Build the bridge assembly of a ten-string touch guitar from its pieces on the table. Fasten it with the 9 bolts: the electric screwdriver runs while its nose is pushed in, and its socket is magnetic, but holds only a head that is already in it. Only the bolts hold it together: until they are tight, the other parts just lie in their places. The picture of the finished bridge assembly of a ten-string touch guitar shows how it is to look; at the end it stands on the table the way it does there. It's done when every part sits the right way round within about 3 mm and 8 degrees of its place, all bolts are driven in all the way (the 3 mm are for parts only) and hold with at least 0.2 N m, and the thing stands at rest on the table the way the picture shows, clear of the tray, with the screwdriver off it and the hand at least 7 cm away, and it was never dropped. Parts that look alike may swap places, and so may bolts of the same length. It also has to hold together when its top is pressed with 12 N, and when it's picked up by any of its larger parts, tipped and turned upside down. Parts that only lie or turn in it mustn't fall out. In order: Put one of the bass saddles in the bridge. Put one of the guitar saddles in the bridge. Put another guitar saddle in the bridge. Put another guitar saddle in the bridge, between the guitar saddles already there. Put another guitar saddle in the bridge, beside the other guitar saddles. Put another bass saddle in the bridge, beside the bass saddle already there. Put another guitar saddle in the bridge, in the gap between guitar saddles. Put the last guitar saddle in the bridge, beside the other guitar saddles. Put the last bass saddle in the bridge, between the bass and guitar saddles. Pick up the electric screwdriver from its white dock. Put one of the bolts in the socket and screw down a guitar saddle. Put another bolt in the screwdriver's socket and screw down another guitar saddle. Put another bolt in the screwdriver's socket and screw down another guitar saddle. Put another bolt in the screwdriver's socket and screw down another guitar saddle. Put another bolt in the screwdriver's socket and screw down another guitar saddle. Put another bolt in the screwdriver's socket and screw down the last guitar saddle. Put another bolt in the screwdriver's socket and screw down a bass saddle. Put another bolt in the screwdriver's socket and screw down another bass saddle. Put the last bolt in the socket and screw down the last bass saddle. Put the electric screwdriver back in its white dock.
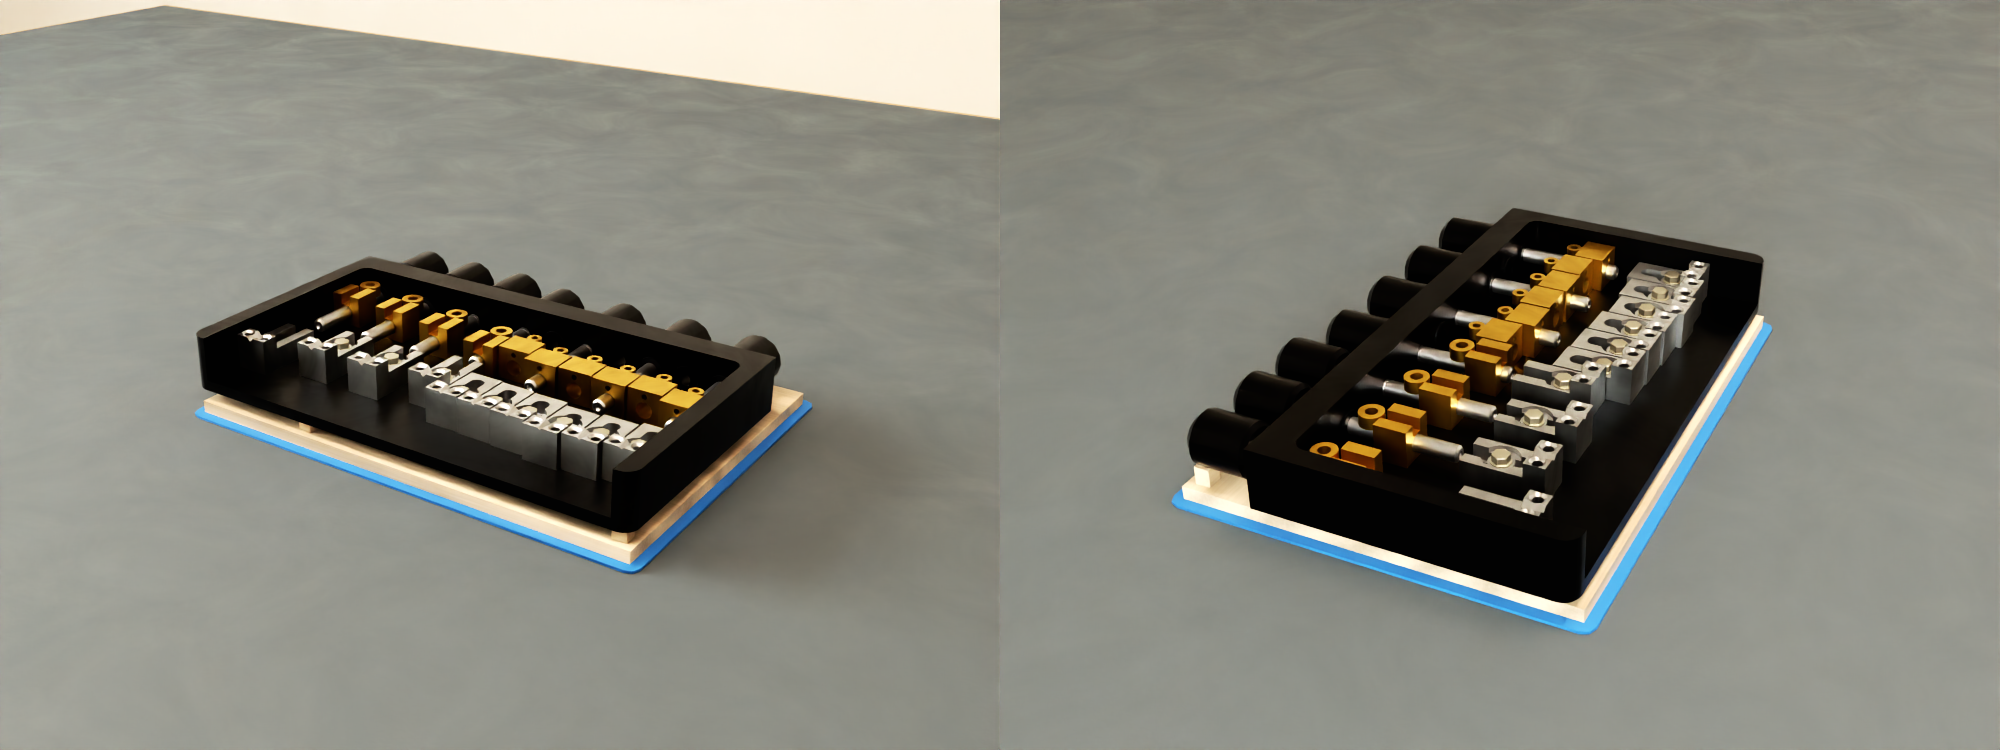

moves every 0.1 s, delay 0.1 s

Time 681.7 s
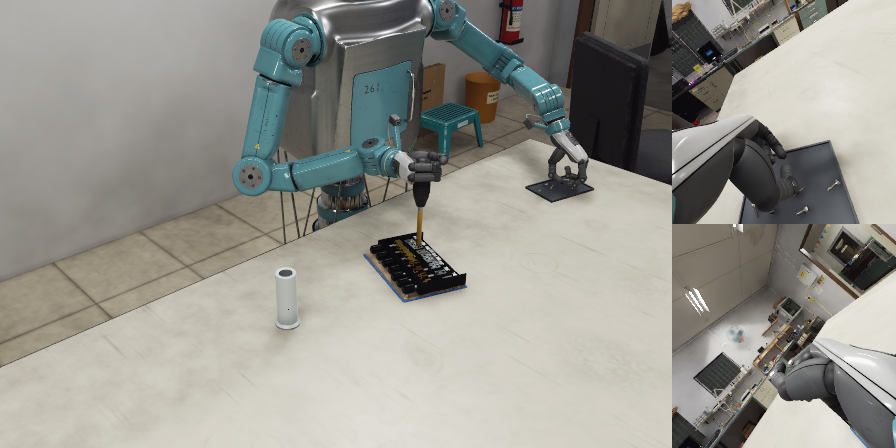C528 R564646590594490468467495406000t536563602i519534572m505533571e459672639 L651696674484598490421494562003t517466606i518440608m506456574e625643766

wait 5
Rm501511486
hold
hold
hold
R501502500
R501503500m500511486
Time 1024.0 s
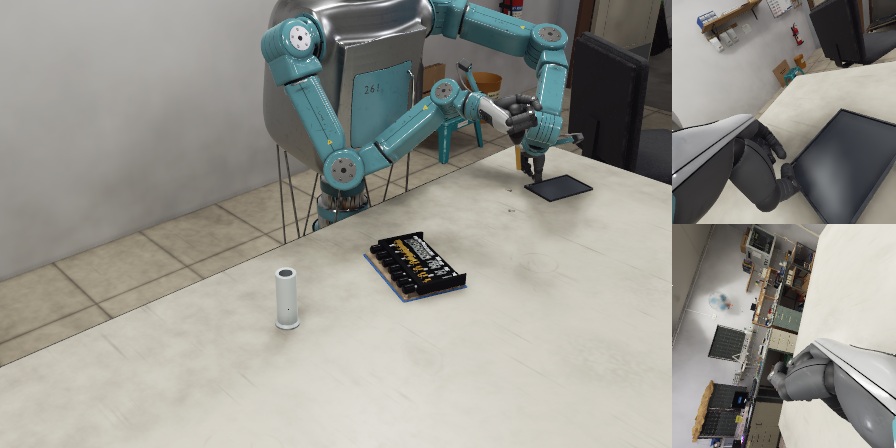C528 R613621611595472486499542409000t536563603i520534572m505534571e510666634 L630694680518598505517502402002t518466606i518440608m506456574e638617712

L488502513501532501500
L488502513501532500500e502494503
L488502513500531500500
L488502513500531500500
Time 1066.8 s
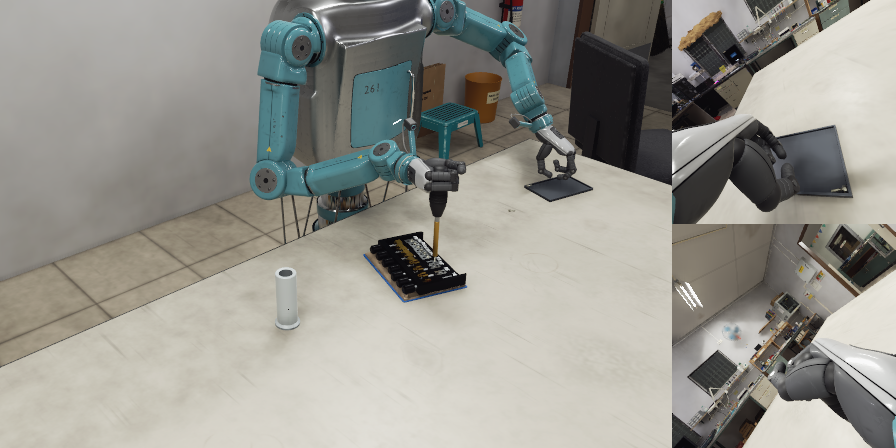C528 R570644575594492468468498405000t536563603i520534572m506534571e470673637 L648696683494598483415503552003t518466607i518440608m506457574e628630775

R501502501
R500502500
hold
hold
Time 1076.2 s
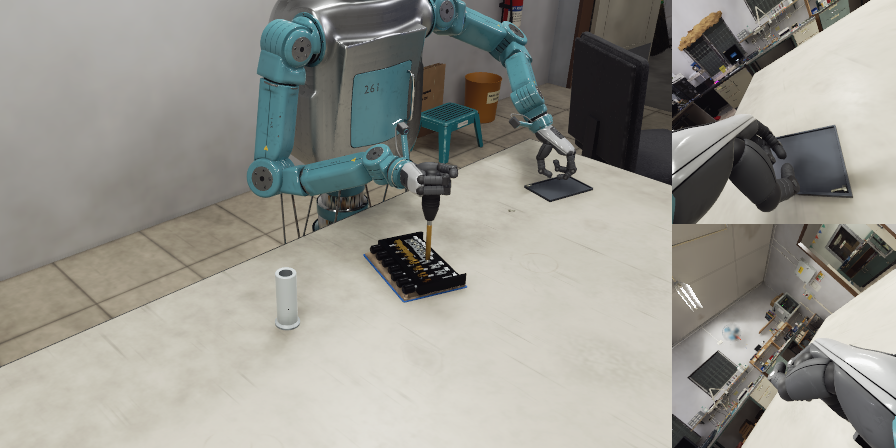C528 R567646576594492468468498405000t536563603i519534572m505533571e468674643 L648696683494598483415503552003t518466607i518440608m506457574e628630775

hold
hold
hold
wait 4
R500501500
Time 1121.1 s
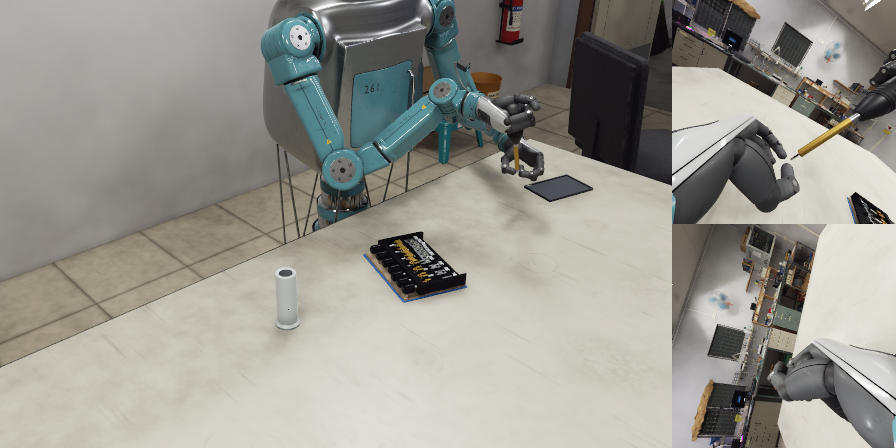C528 R612622612595473487499542409000t536563603i520534572m505534571e510665634 L610672635453530417413498549002t518466606i518440608m507457574e594670757

hold
Ri502510484
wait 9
Rm500510485
hold
hold
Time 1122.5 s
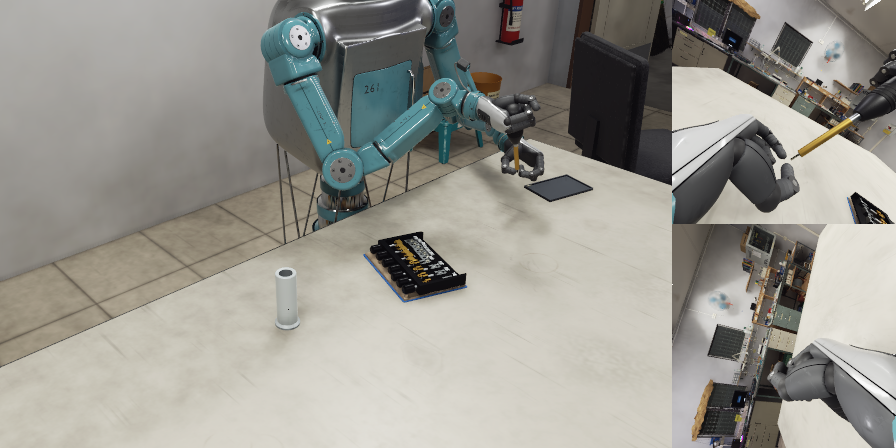C528 R612622612595473487499542409000t536563603i520534572m505533571e510665634 L610672635453530417413498549002t518466606i518440608m507457574e594670757

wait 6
Rm501511486
hold
hold
hold
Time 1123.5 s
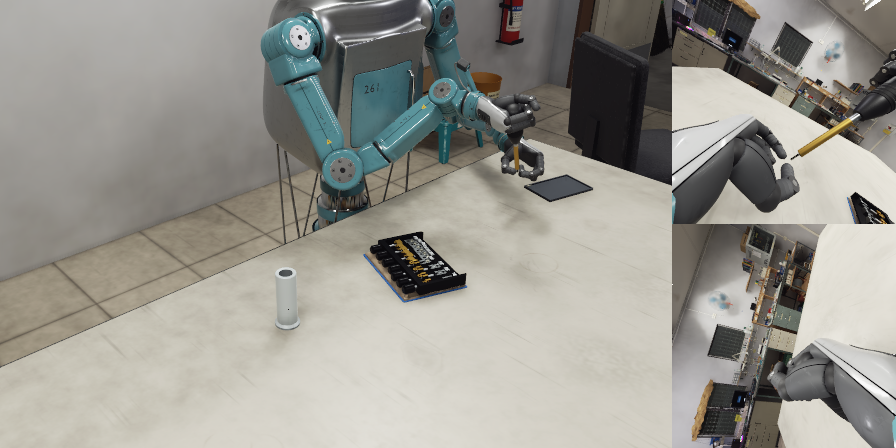C528 R612622612595473487499542409000t536563603i520534572m506533571e510665634 L610672635452530417413498549002t518466606i518440608m507457574e594670757

hold
hold
Rm500511486
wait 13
Rm500511486
hold
hold
hold
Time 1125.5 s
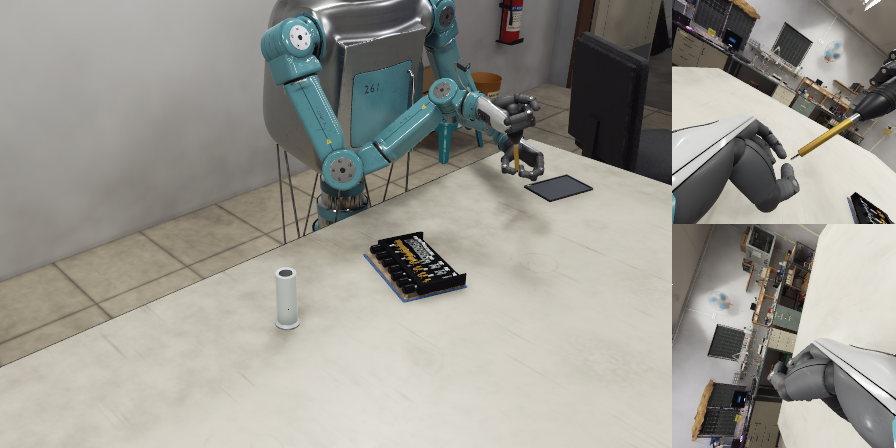C528 R612622612595473487499542409000t536563603i520534572m506533571e510665634 L610672635453530417413498549002t518466606i518440608m507457574e594670757

hold
hold
R500498499 L501502501
R497497496500501501500 L502505504
R488495487498502503500e493499489 L505507509503501498500
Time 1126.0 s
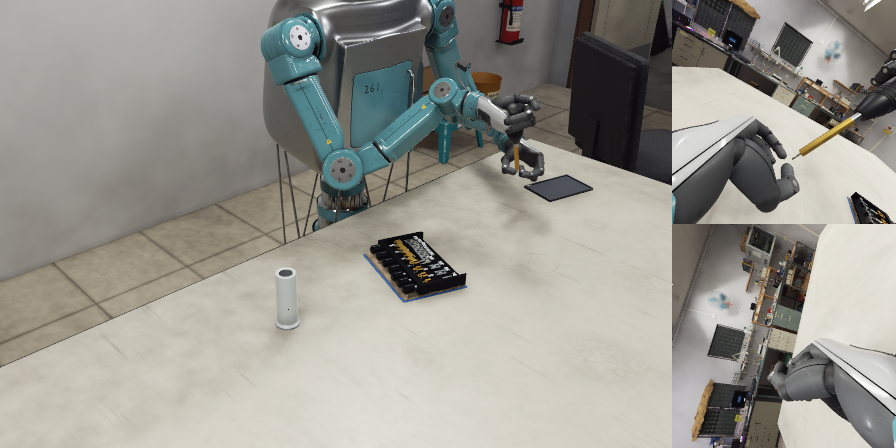C528 R612621612595473487499542409000t536563603i520534572m505533571e510665634 L610673636453530417413498549002t518466606i518440608m507457574e594670757

R478493478495503504500 L509507514506501496500
R469493470493505506500e477499476 L516505520510501493500
R465496467491506507500i502510484 L520503525513502491500
R464499466491506507500 L522500528515502490500
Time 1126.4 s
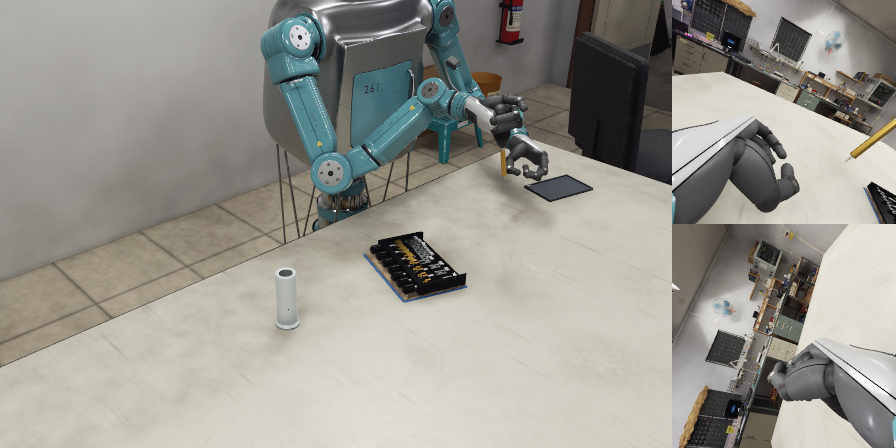C528 R601619601596478483491535407000t536563603i520534572m505533571e504665627 L615676643454543422414499551003t518466606i518440608m507457574e598666762

R465503465491506508500e468503488 L523500528516502490500
R466506464491506508500 L522501529516502490500
R467511465491506507500 L522502528516502490500
R467518467491506507500 L521505528516503490500
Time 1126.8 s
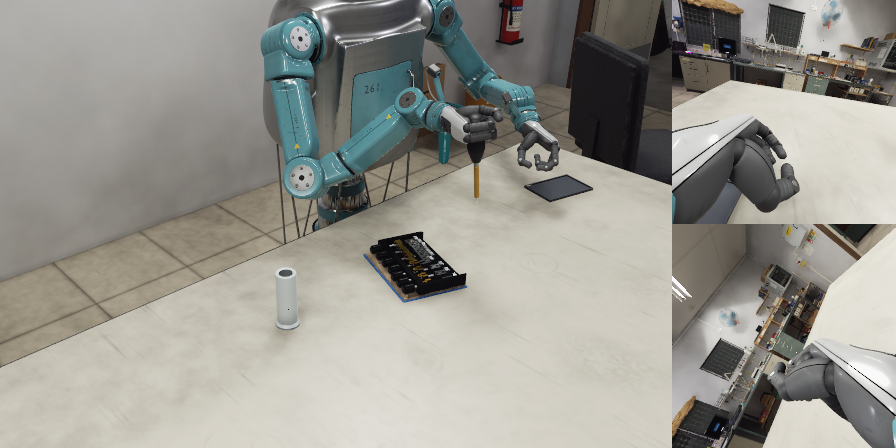C528 R587621586596486477480520404000t536563603i519534572m505533571e490666621 L625677656460565436415500553003t518466606i518440608m507457574e609656770

R468524469491506507500e461503503 L521506527515503489500
R472532473491506507500 L522508527515502489500
R477537478492506506500e475511524 L521511526515502489500
R484534484494505505500e487515531 L520515525515502489500
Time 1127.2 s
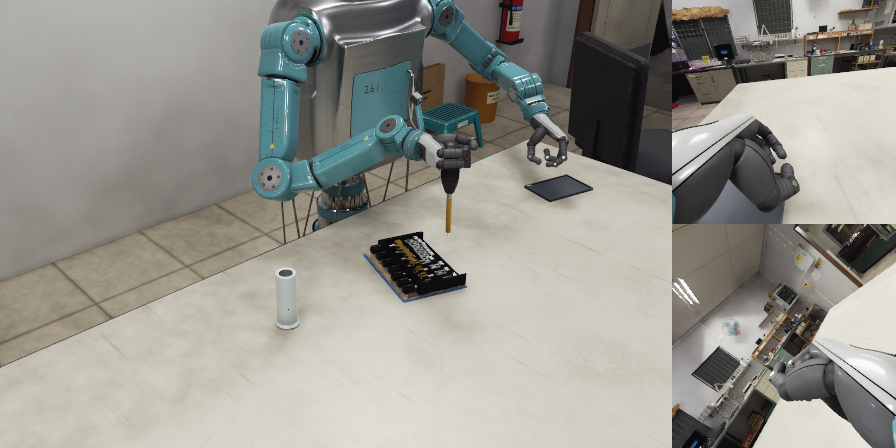C528 R574633574595491471471504404000t536563603i519534572m505533571e473667621 L635681668470583454417502556003t518466606i518440608m507457574e617645776

R490528490496503503500e496513530 L519519523515502489500
R495516495 L517522520515502489500
R498507498e503505513 L514524516515502489500
R500502500 L510523513512502490500
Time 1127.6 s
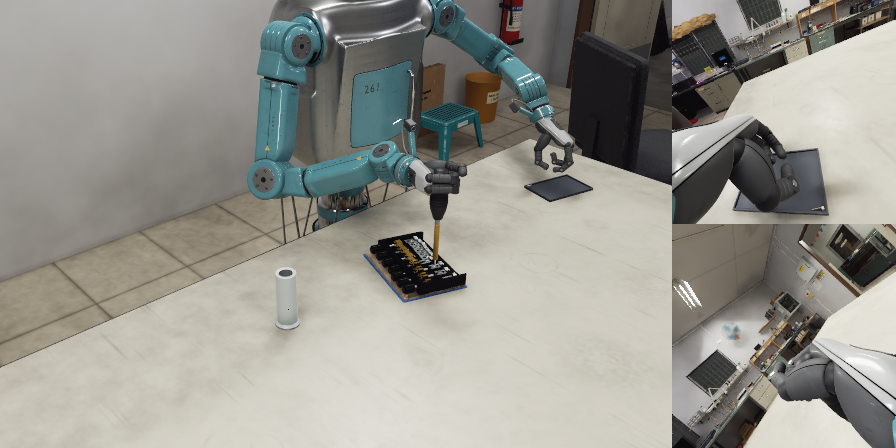C528 R570643570595493468468498405000t536563603i519534572m505533571e470671632 L643689678484595474419502559003t518466606i518440608m507457574e620640778

Re505504508 L506518509508501493500
R500500500 L502510505505501496500
hold
L499500500500500500500
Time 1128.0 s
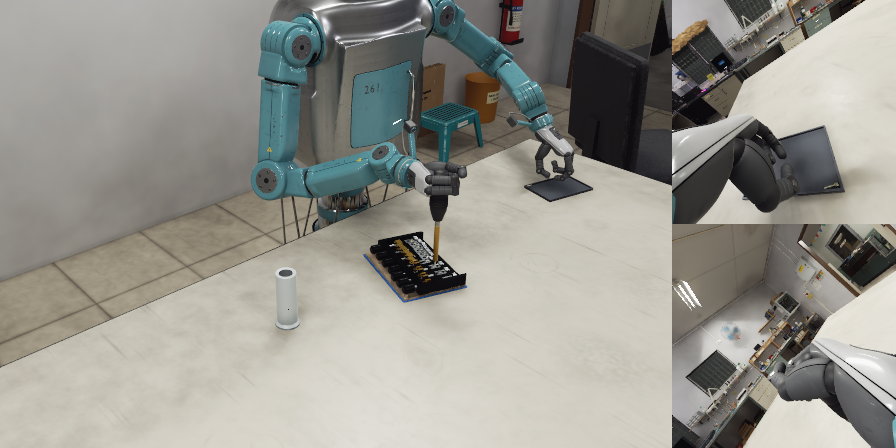C528 R570643570594493468468498405000t536563603i519534572m505533571e471673636 L646696682492599485421503561003t518466606i518440608m507457574e620642776

hold
L500500500
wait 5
R501500502
R501502504
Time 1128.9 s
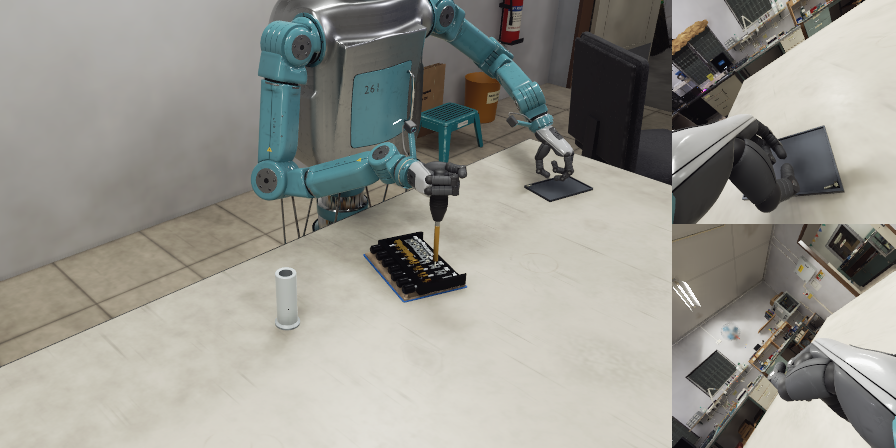C528 R570643570594493468468499405000t536563603i519534572m505533571e471673636 L646696682492598485421503561003t518466606i518440608m507457574e620642776

R501503504500500501500
R501503502
hold
R500502500
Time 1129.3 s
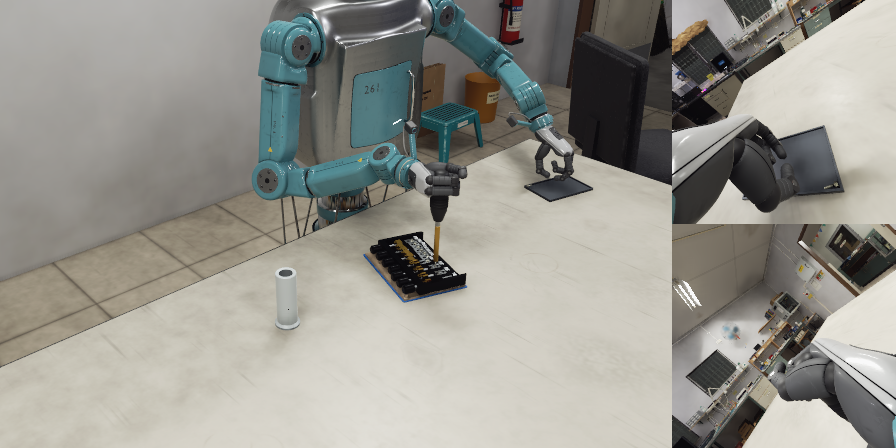C528 R570644571594493468468498405000t536563603i519534572m505533571e472673637 L646696682492598485421503561003t518466606i518440608m507457574e620642776

hold
hold
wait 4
Rm499511486
hold
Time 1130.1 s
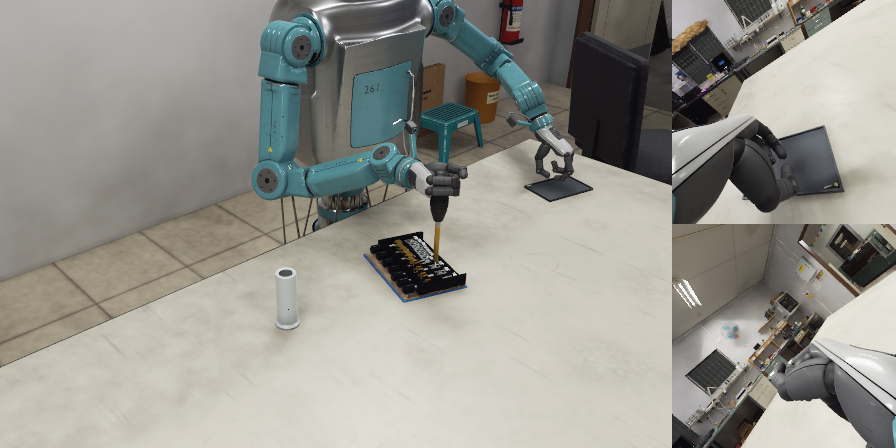C528 R570645571595494468468498405000t536563603i520534572m506534571e472673637 L646696682492598485421503561003t518466606i518440608m507457574e620642776

R499499499
R499497499
R499496499
Rm500511486
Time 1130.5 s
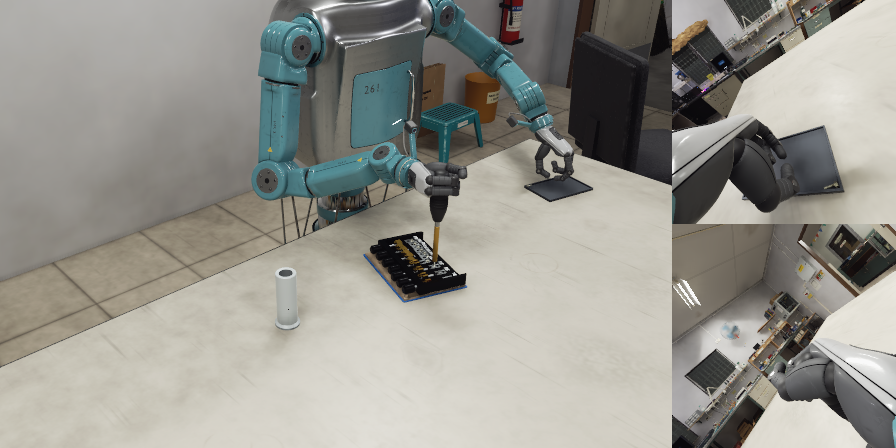C528 R570644571594493468468498405000t536563603i519534572m505534571e472673637 L646696682492598485421503561003t518466606i518440608m507457574e620642776

R500500501
R500503501
R500503500i502510485m501511486
hold
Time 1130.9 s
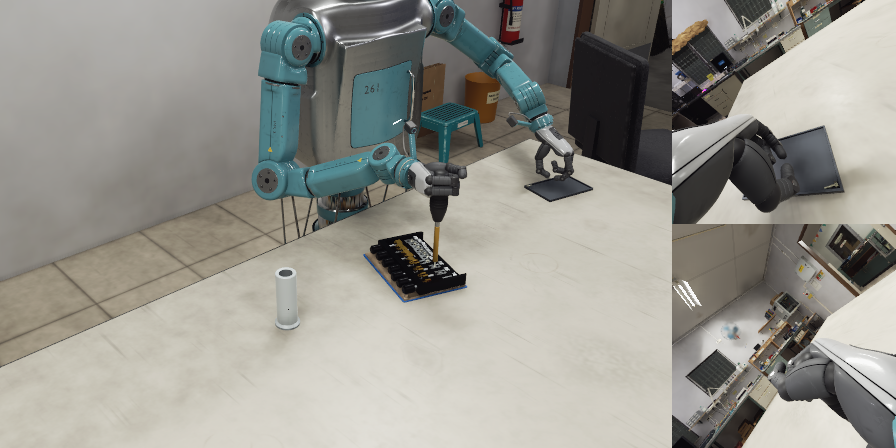C528 R570644571594493468468498405000t536563603i519534572m505534571e472673637 L646696682492598485421503561003t518466606i518440608m507457574e620642776

hold
R500500501
hold
hold
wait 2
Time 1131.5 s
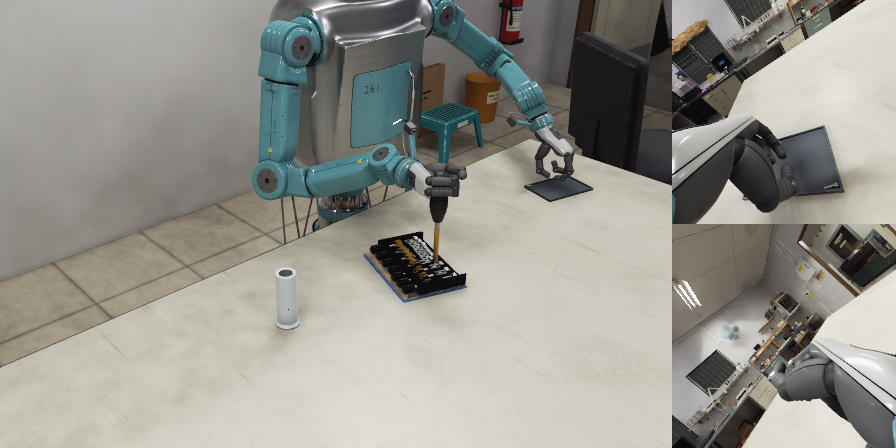C528 R570645571594493468468498405000t536563603i519535572m506534571e472674637 L646696682492598485421503561003t518466606i518440608m507457574e620642776

hold
R500500500
R500501500
R500502500
R499502500
R498501499
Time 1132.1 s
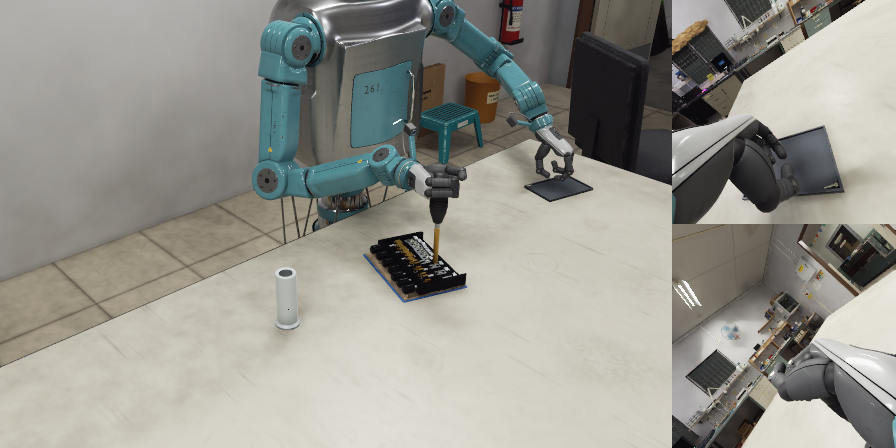C528 R570645571594493468468498405000t536563603i519535572m506534571e472674638 L646696682492598485421503561003t518466606i518440608m507457574e620642776

R498500498
R499501499e498498497
R500502500
R500503500
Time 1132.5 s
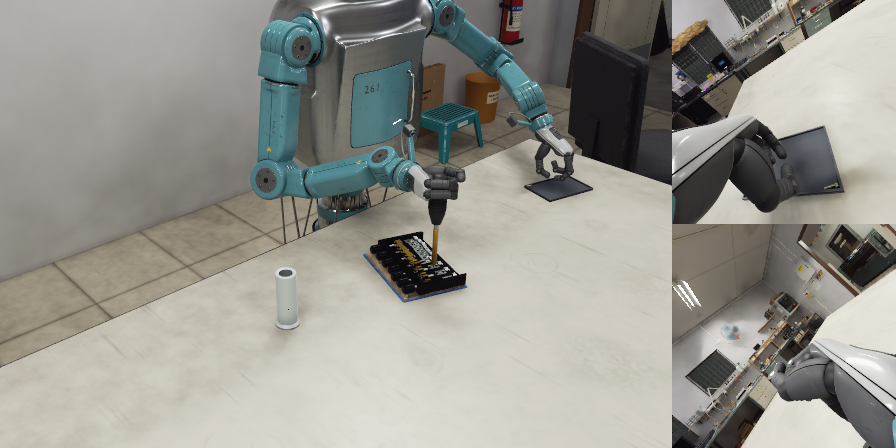C528 R569646570594493468468498405000t536563603i519535572m506534571e471673638 L646696682492598485421503561003t518466606i518440608m507457574e620642776

hold
hold
hold
hold
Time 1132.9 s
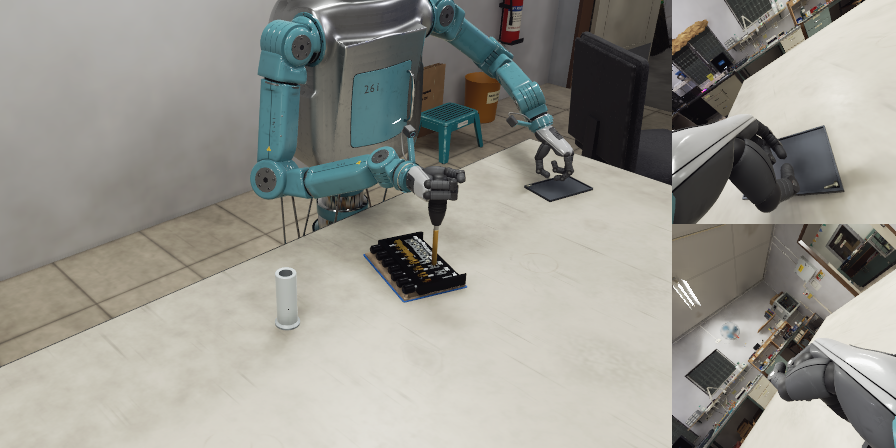C528 R570646570594493468468498405000t536563603i519535572m506534571e471673638 L646696682492598485421503561003t518466606i518440608m507457574e620642776

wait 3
Ri502510484
Rm499510486
hold
R500500500
R500498500
R500497500
hold
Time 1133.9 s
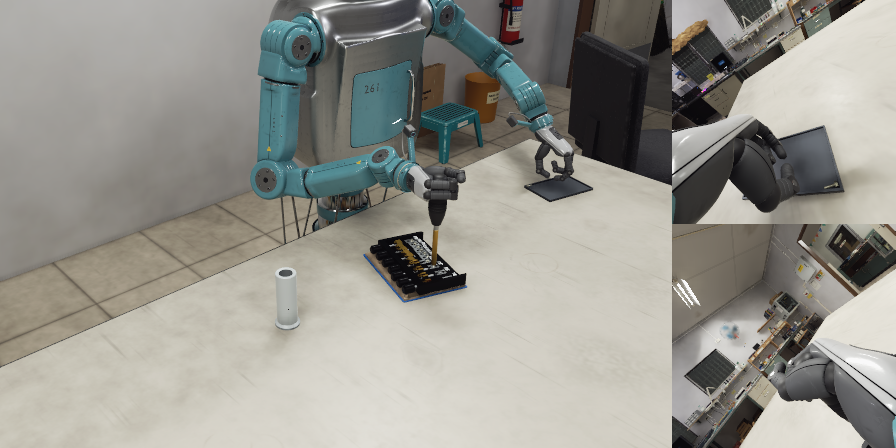C528 R570646570594494468468499405000t536563603i519534572m505533571e471673637 L646696682492598485421503561003t518466606i518440608m507457574e620642776

R500499500
R500502500m501510486
hold
hold
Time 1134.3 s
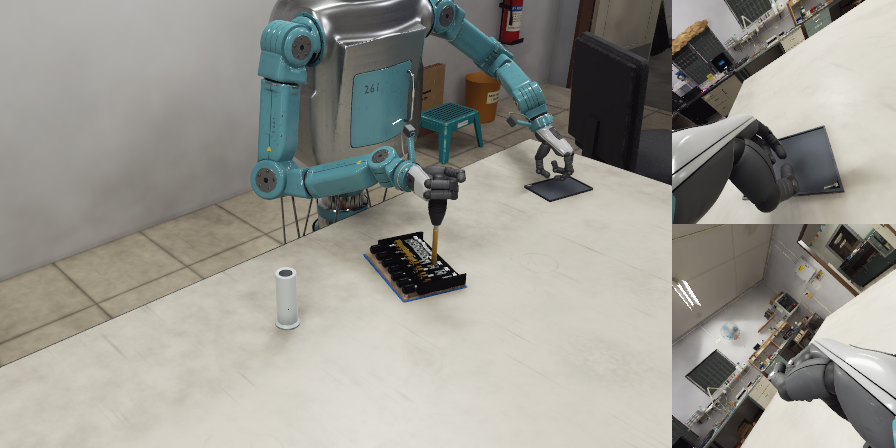C528 R570646570594493468468498405000t536563603i519534572m505533571e471673638 L646696682492598485421503561003t518466606i518440608m507457574e620642776

R500501500
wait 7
R500499500
R500498500
R500497501
hold
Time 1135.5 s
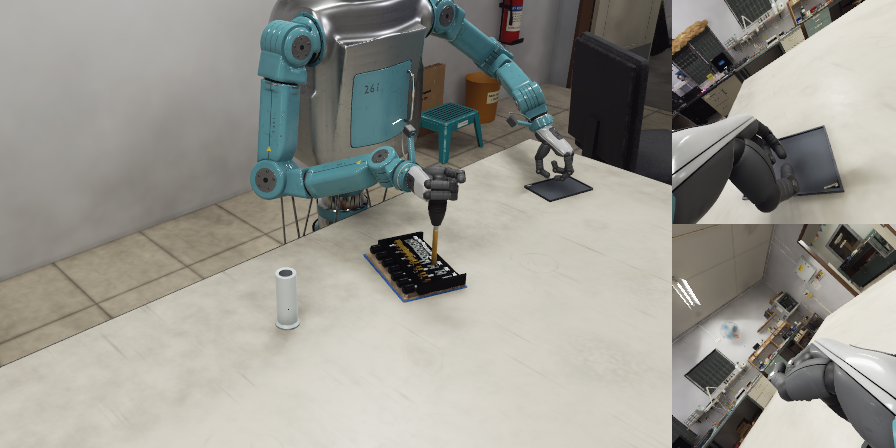C528 R570646570595494468468498405000t536563603i519534572m506533571e471673637 L646696682492598485421503561003t518466606i518440608m507457574e620642776

R500500501
R500502500
R500502500
hold
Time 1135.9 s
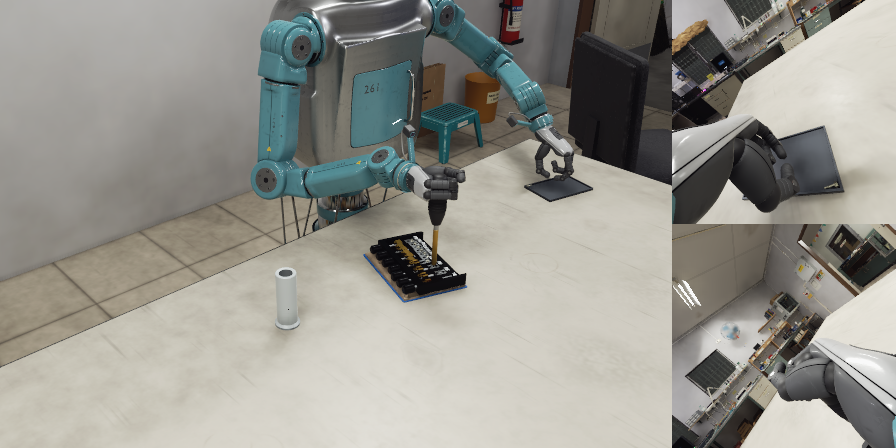C528 R570646571594493468468498405000t536563603i519534572m506533571e471673638 L646696682492598485421503561003t518466606i518440608m507457574e620642776

hold
hold
Rm500510486
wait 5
R500499500
R500498500
Rm499510486
R499498500
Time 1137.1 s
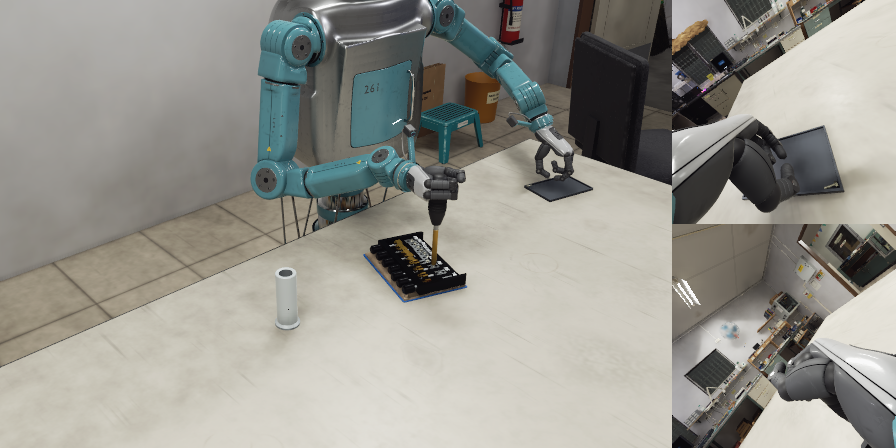C528 R570646571594494468468498405000t536563603i519534572m506533571e471673638 L646696682492598485421503561003t518466606i518440608m507457574e620642776

R499500500
R500502499e499500499
hold
Rm500510486
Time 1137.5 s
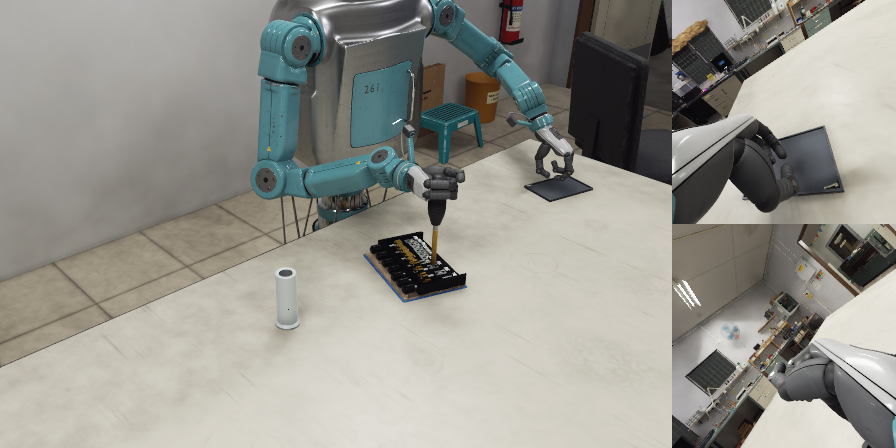C528 R569646570594493468468498405000t536563603i519534572m505533571e471673638 L646696682492598485421503561003t518466606i518440608m507457574e620642776

hold
hold
Rm501510486
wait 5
R500499500
R499498500
R500497500
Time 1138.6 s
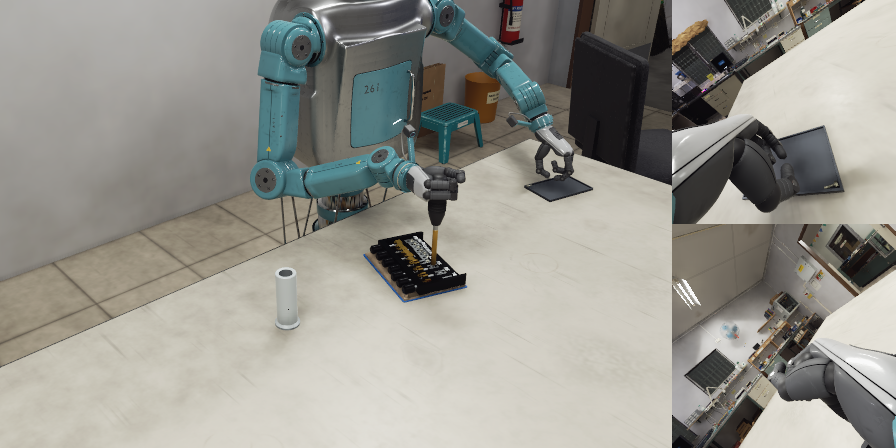C528 R569646570594494468468498405000t536563603i519534572m506533571e471673637 L646696682492598485421503561003t518466606i518440608m507457574e620642776

hold
R501500500
R500502499
R500502499
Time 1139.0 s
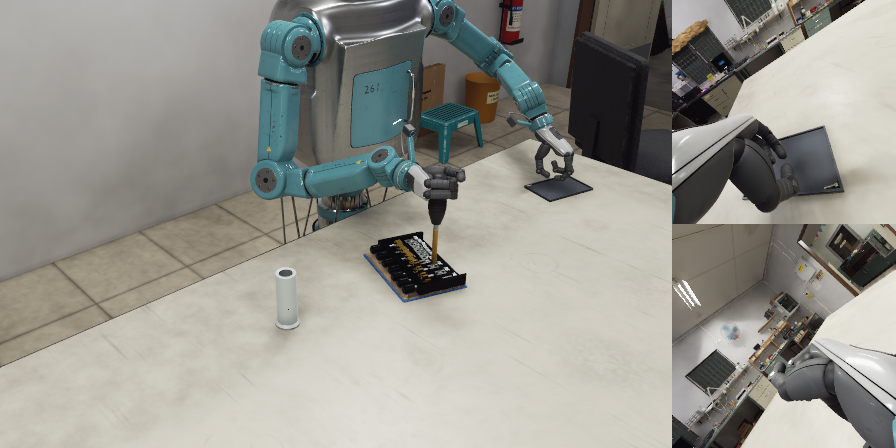C528 R570646570594493468468498405000t536563603i519534572m506533571e471673638 L646696682492598485421503561003t518466606i518440608m507457574e620642776

hold
Ri503510485m500511486
hold
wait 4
Ri502510484m499510485
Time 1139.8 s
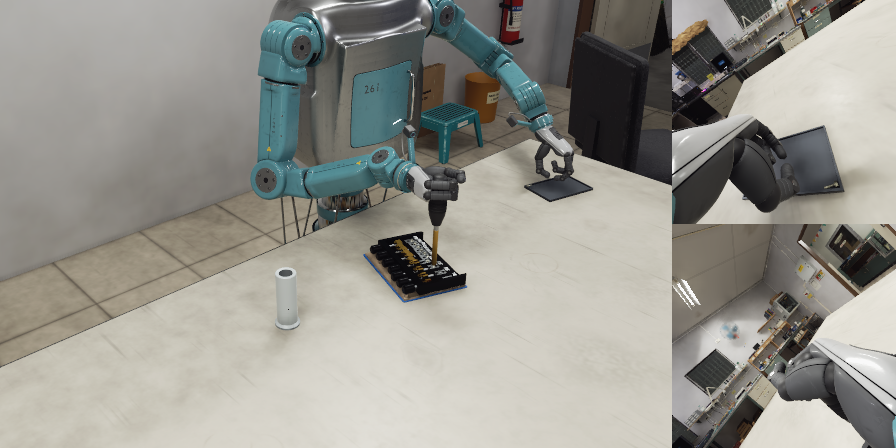C528 R570646570595494468468498405000t536563603i520535572m505533571e471673638 L646696682492598485421503561003t518466606i518440608m507457574e620642776

hold
R500499500
R499498500
R499497500
hold
R500499500
R500502500m500511486
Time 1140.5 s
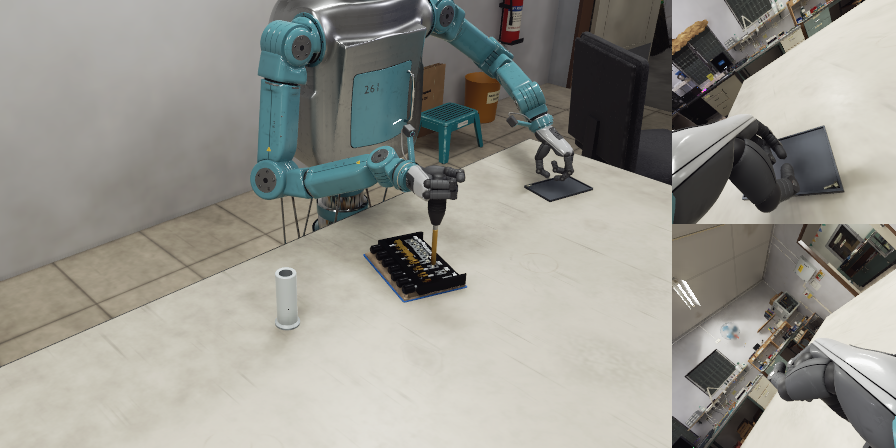C528 R569646570594493468468498405000t536563603i520534572m505533571e471673638 L646696682492598485421503561003t518466606i518440608m507457574e620642776

hold
hold
hold
Rm501511486
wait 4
Ri502510484
R500500500
R500502500
R500503500
R500504500m500511486e504503509
